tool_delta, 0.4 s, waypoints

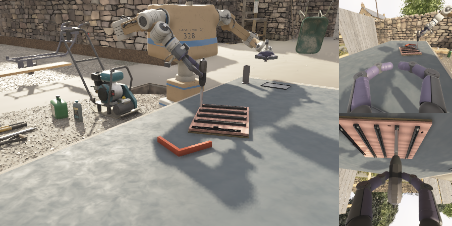R 128 255 1239, 71 67 -20, 26 1 96, 23, tips 0 -20 146, 0 19 145. L 533 267 1697, -28 0 -96, -96 0 28, 9, tips 0 13 130, 0 -13 130. Base. Camera 1196, 0 33 95, 100 0 0

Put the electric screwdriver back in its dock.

R462545482494500494485t500533483i500456471 L500500500500500500499t500500500i500500500
